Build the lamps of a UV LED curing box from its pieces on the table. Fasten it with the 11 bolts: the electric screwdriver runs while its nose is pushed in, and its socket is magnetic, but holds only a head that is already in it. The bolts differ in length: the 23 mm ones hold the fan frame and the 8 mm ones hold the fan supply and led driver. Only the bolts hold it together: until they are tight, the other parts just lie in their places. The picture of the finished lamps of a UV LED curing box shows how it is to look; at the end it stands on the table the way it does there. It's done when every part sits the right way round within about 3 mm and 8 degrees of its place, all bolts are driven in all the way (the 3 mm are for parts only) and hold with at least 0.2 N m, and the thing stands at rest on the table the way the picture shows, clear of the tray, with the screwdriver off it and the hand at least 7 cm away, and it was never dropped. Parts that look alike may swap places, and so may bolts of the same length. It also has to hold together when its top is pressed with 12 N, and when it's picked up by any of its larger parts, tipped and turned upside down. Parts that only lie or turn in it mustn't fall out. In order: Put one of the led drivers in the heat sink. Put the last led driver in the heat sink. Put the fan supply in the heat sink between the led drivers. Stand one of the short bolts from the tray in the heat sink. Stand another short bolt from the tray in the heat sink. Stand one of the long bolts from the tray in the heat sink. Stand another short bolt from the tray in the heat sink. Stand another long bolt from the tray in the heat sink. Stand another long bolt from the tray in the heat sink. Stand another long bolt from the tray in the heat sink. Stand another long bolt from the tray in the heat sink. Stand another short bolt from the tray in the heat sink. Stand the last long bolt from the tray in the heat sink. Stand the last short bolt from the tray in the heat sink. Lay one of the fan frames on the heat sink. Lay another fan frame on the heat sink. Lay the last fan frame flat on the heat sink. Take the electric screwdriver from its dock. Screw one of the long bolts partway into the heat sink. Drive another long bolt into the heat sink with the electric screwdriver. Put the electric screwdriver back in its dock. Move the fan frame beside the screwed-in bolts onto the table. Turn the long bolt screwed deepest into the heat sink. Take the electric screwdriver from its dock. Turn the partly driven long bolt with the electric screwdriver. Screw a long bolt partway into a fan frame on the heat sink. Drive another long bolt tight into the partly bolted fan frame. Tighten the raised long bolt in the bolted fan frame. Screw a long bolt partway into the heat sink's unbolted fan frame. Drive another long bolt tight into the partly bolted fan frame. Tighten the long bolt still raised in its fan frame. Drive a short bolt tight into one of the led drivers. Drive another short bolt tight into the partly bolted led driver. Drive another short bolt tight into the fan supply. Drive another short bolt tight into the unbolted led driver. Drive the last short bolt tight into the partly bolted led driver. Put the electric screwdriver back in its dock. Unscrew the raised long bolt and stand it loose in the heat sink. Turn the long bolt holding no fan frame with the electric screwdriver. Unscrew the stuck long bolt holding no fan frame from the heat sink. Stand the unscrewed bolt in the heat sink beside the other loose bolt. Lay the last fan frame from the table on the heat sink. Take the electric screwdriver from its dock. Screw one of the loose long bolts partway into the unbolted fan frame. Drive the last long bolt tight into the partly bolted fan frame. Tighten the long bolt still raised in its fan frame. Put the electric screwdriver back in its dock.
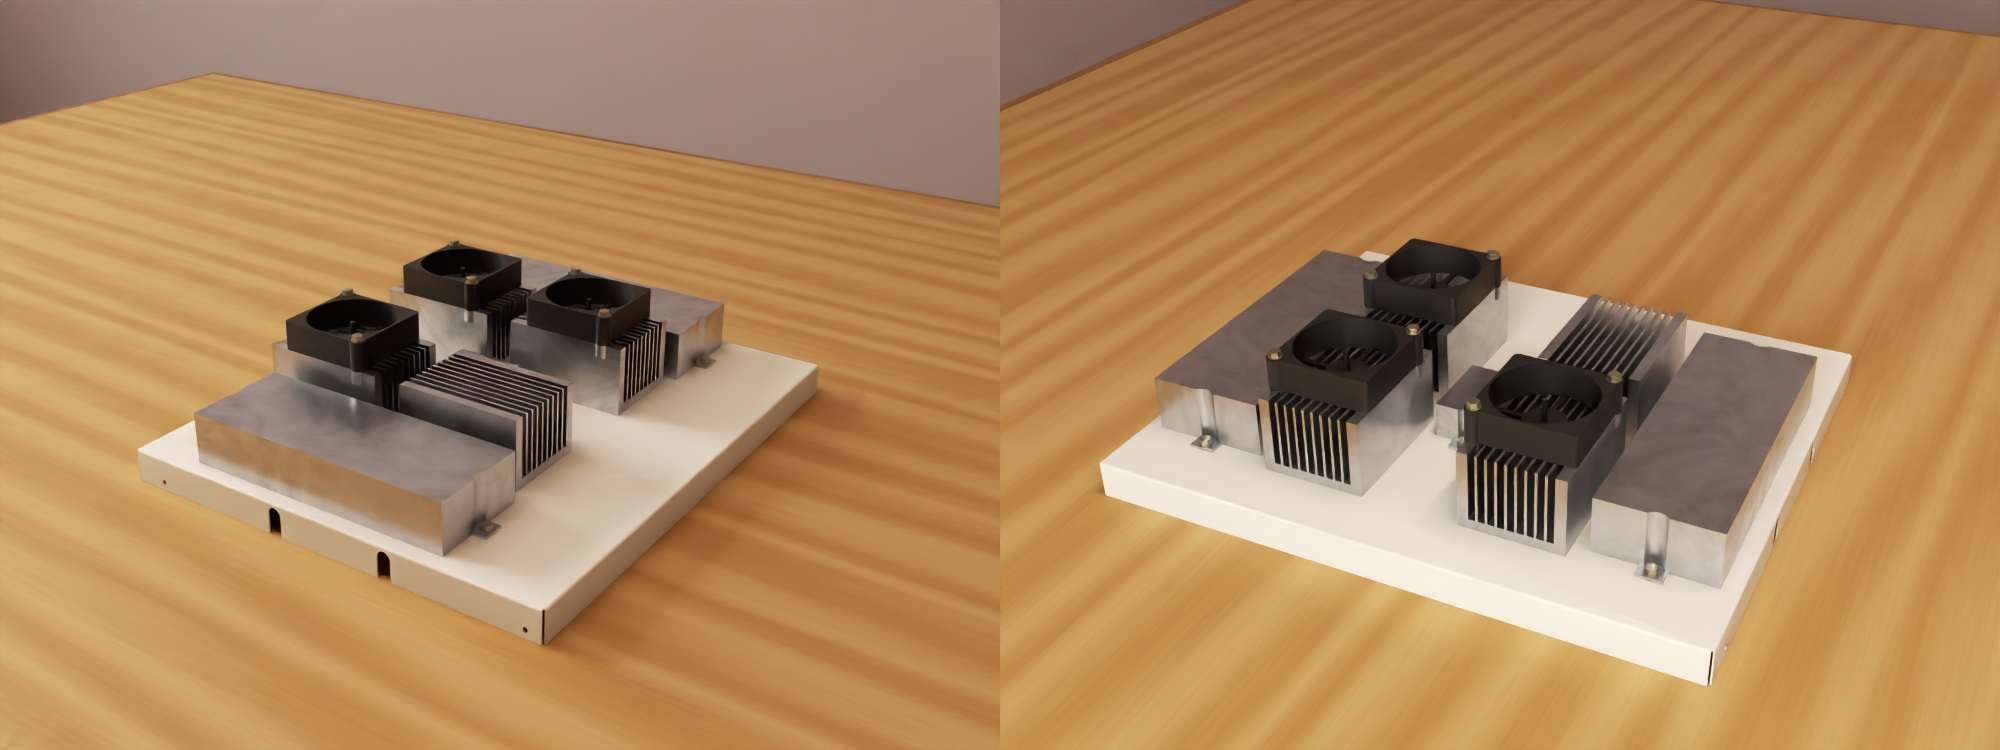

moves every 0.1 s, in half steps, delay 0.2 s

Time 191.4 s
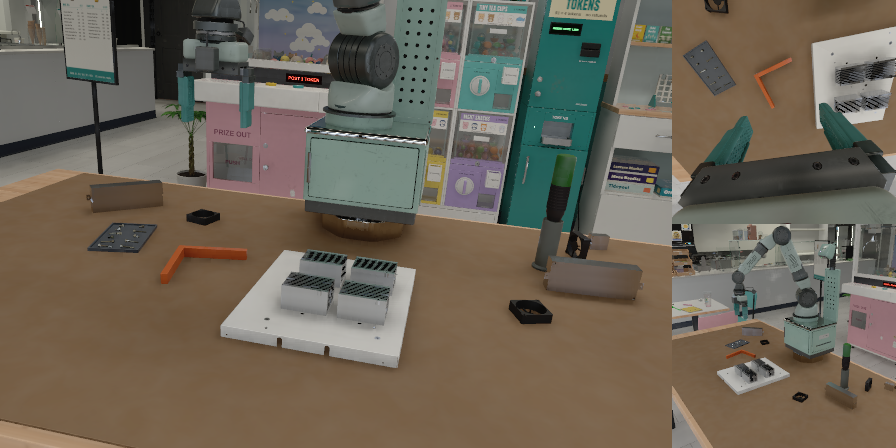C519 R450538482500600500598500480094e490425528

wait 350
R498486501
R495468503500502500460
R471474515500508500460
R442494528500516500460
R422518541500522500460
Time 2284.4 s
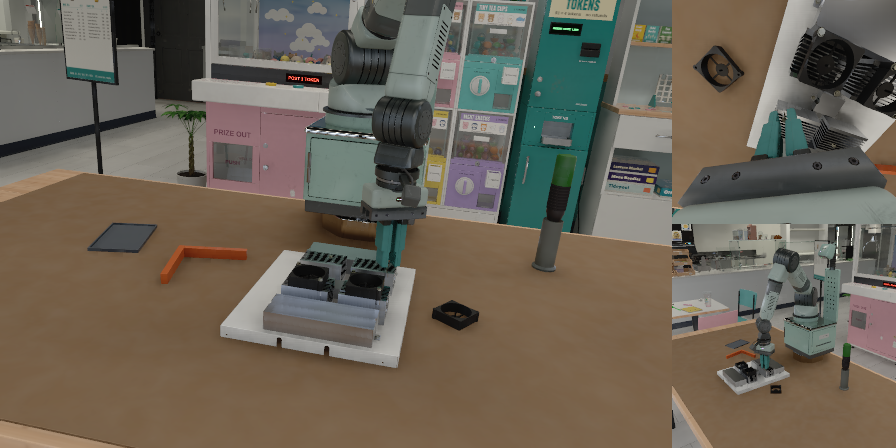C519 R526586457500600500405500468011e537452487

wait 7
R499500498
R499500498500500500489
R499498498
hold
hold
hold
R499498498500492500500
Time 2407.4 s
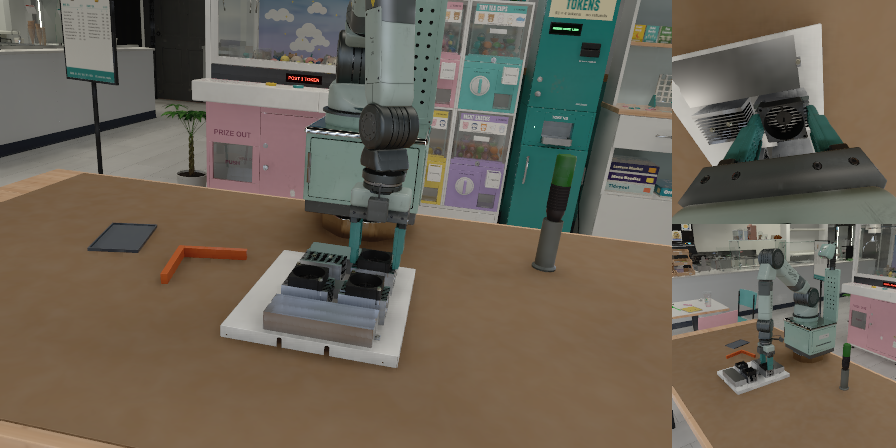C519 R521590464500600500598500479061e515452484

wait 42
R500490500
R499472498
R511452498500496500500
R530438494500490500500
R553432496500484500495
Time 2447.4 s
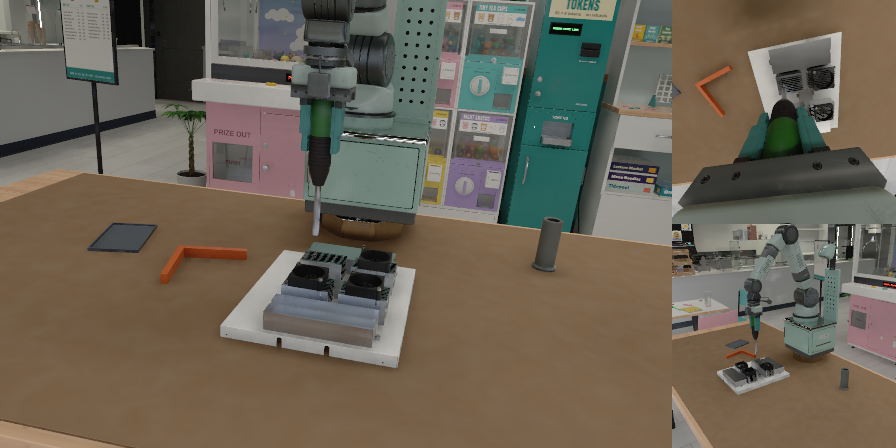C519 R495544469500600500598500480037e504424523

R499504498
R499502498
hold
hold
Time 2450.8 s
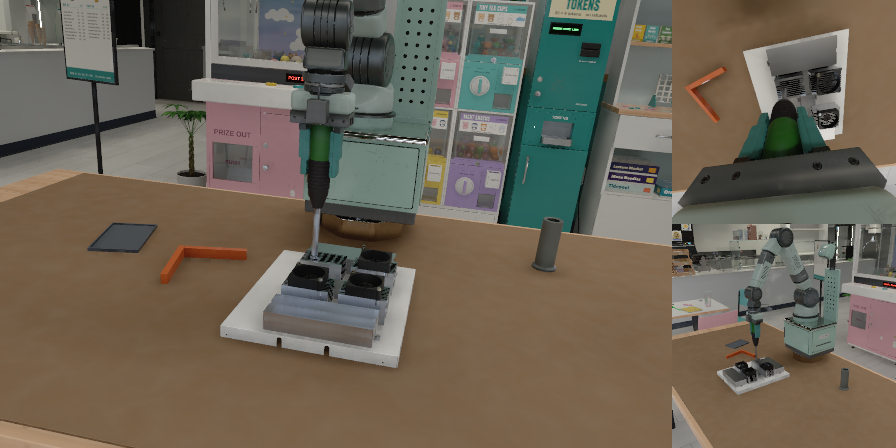C519 R495554469500600500598500480037e502428515

R500504500500502500500
hold
hold
hold
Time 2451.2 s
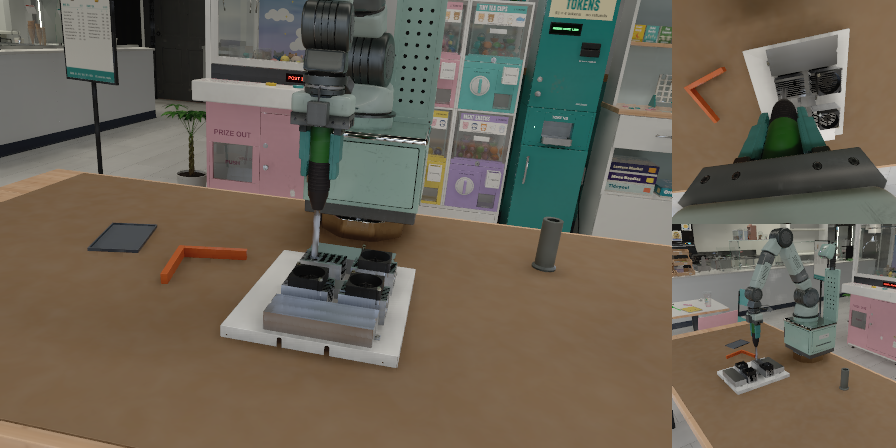C519 R495554469500600500598500479037e502428515

hold
hold
hold
hold
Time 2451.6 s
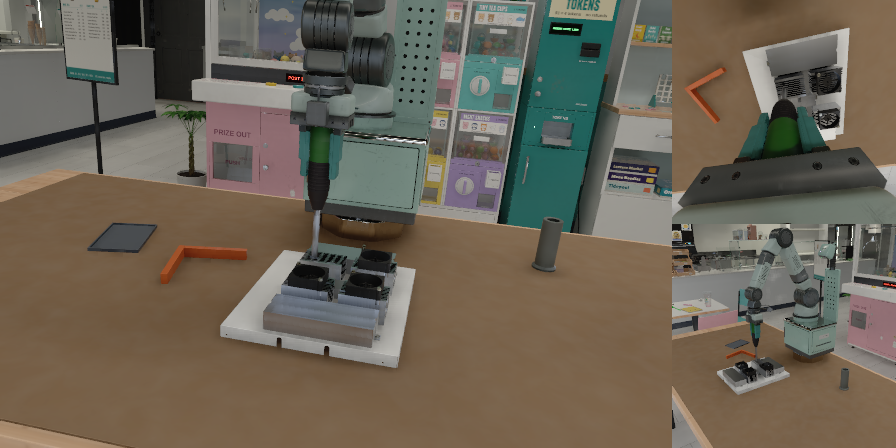C519 R495554469500600500598500479037e502428515

hold
hold
hold
hold
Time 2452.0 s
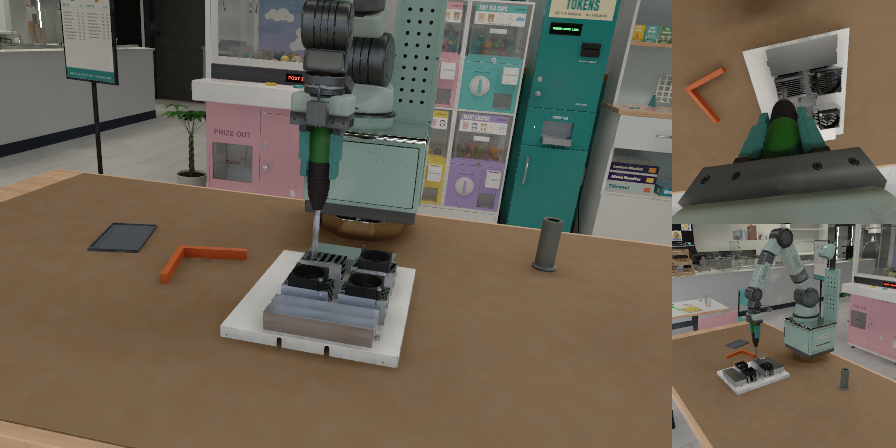C519 R495554469500600500598500479037e502428515

R501500502
R501484502
R503464501
R510440493
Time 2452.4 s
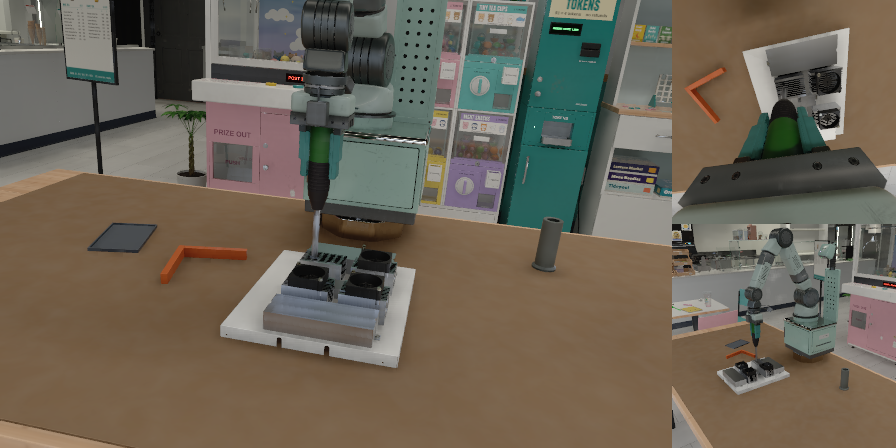C519 R495554469500600500598500479037e503427516

R523426484
R550432471
R574448459
R590464458
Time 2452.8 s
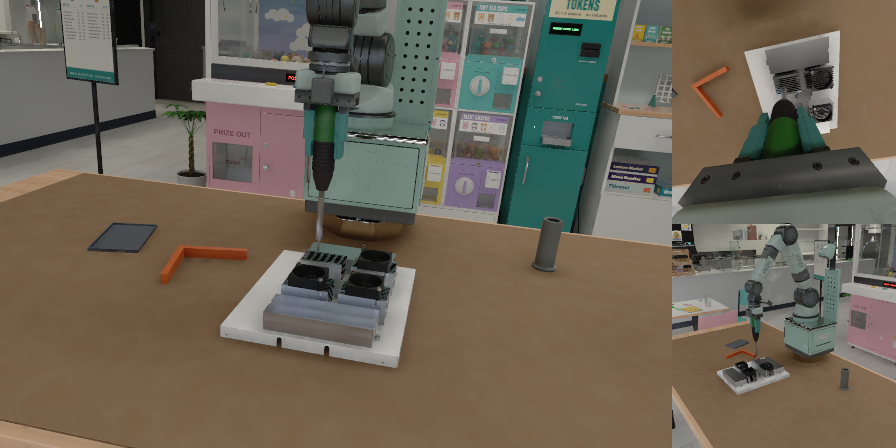C519 R499542467500600500598500479037e507424524

R593478463
R588490469
R575498475
R549512486
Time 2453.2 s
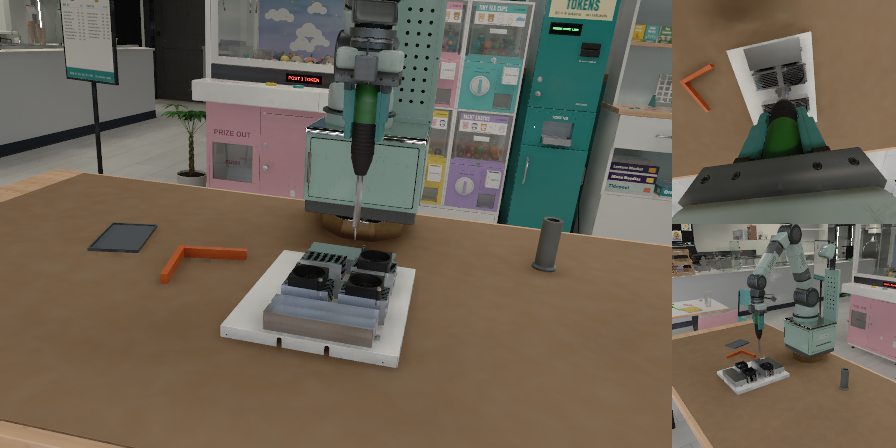C519 R517536459500600500598500479037e512424521

R527520494
R509518499
R502508499
R499504498
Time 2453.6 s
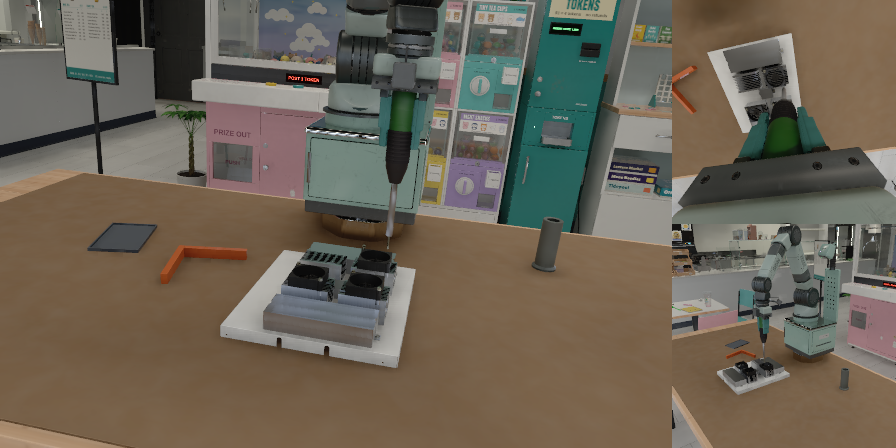C519 R526538457500600500598500479037e514426517

R499504498
R500504500
R500504500
hold
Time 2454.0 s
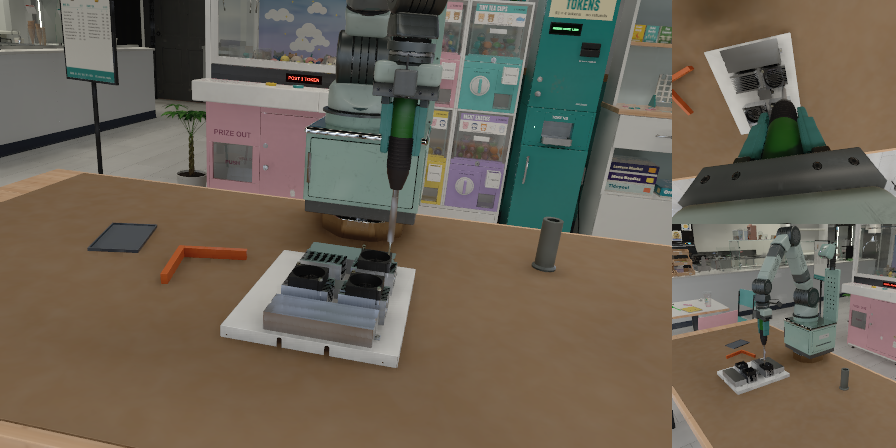C519 R526540456500600500598500479037e514427516

hold
hold
hold
hold
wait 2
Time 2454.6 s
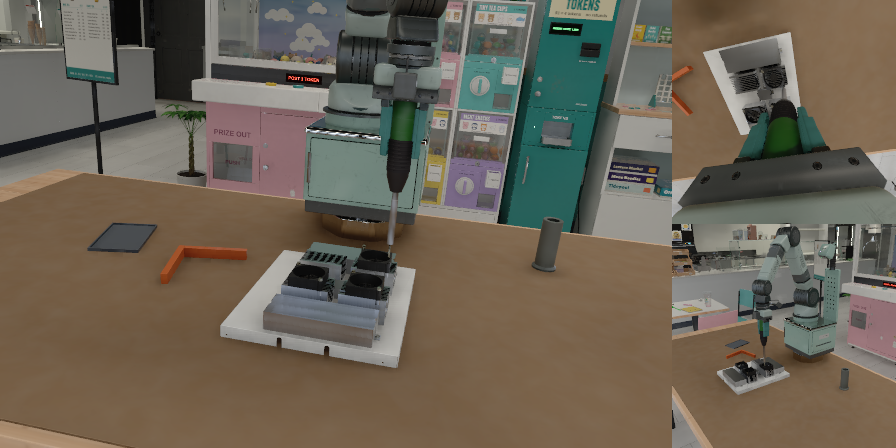C519 R526541456500600500598500479037e514427515

hold
hold
hold
hold
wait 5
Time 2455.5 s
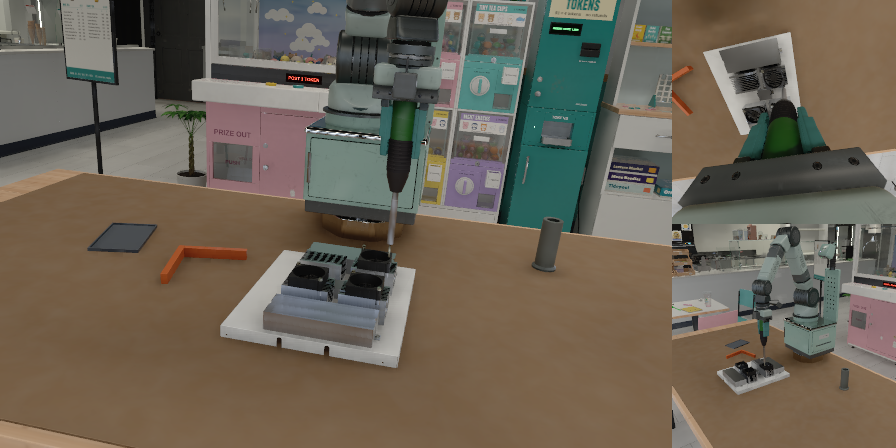C519 R526541456500600500598500479037e514427515

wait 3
R500500500
R499506503500498500500
R499508503
R499508503
R500508500
R500510500
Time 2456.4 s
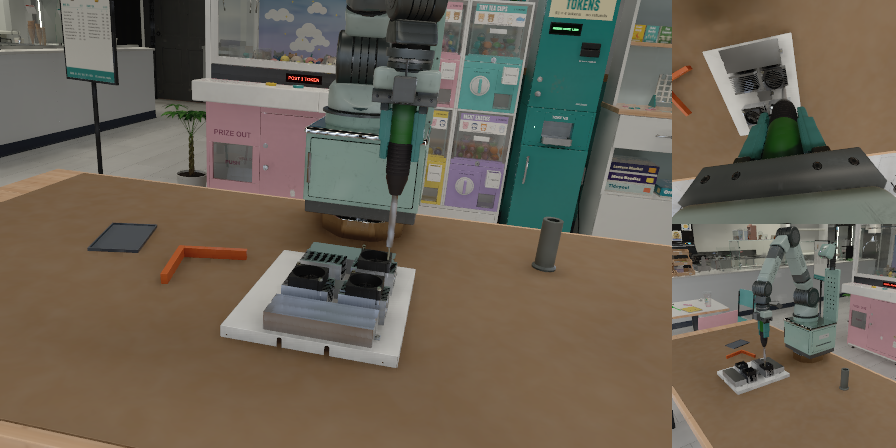C519 R526542457500600500598500480037e514427515

R498510501
R498510501
R501508502
R503508501
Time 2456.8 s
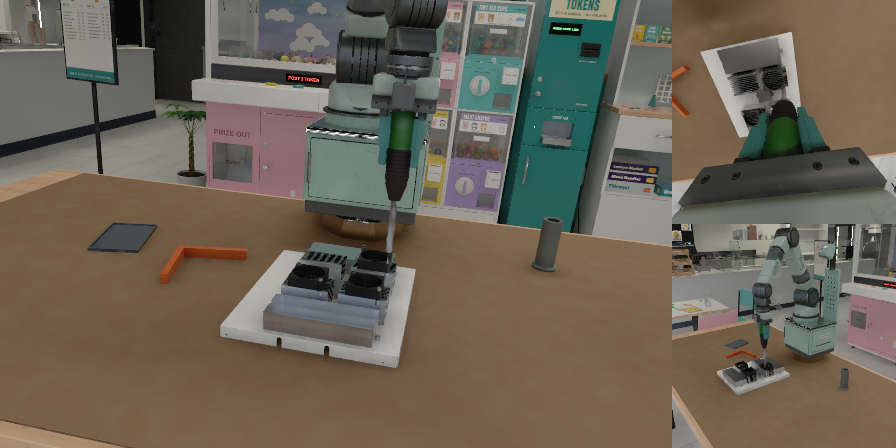C519 R526545457500600500598500480037e514428513

R503506501
R501506502
R501508502
R500508500
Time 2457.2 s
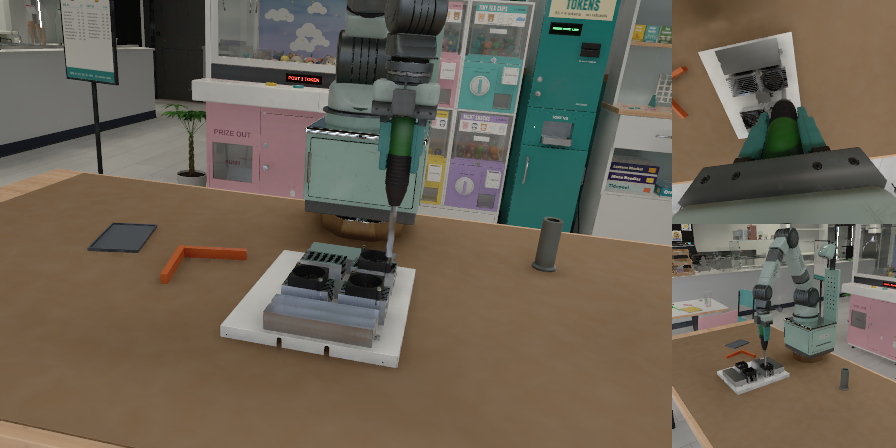C519 R526547457500600500598500480037e515429512

R502506499
R500498500
hold
hold
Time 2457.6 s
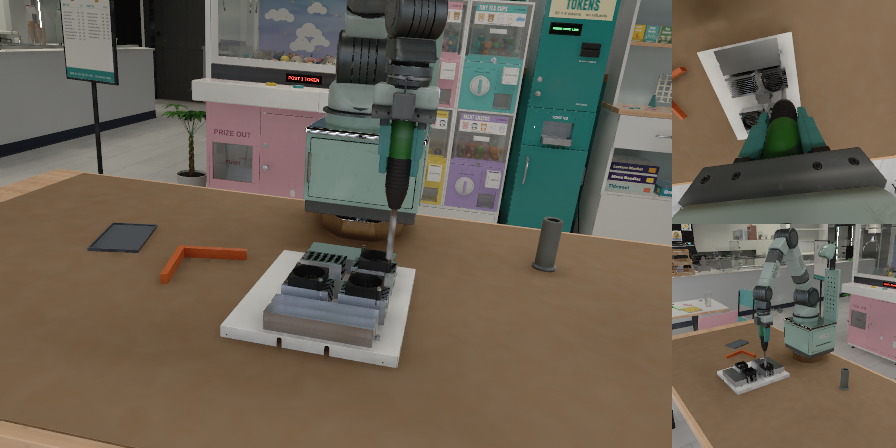C519 R526548457500600500598500480037e515429511

hold
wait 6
R499500498
hold
R498500497
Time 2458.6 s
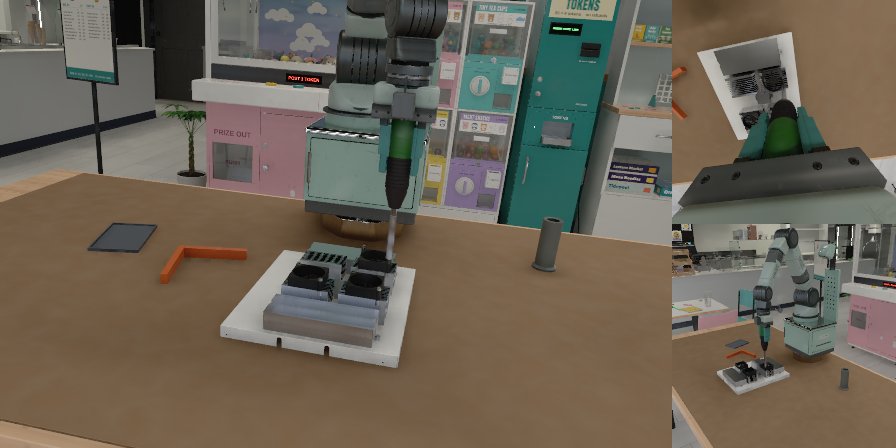C519 R526548457500600500598500480037e515429511

hold
R498498497
R496500498
hold
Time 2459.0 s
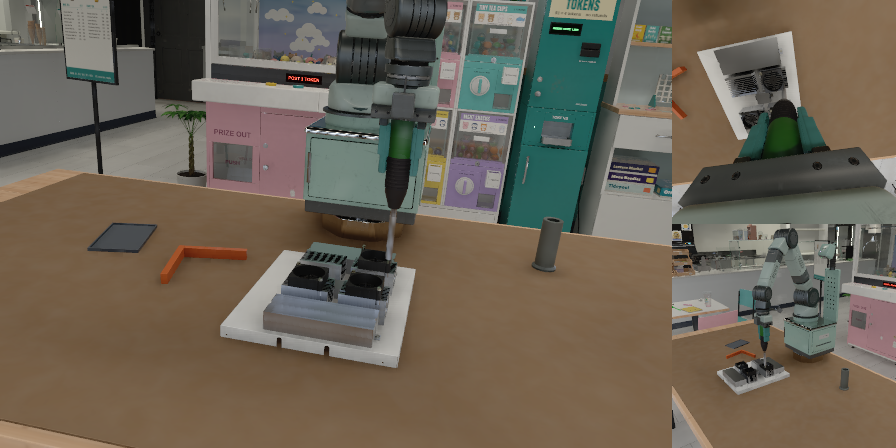C519 R526548457500600500598500480037e514429511

hold
hold
hold
R503498501
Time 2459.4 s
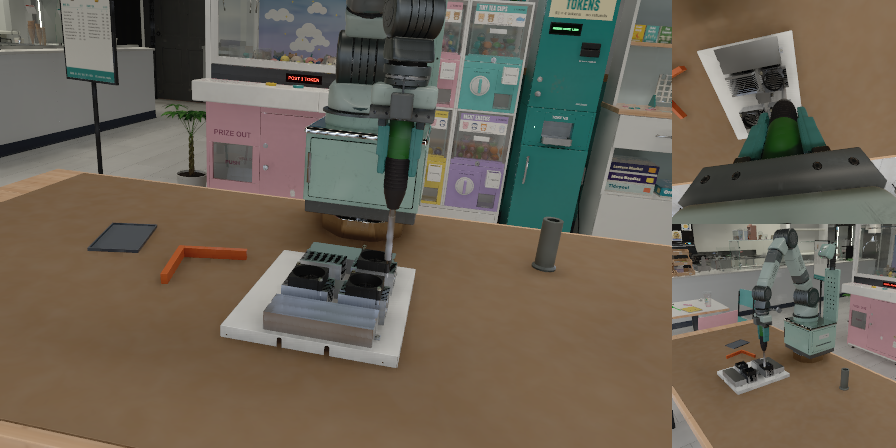C519 R526548456500600500598500480037e514429511

R503500501
hold
hold
hold
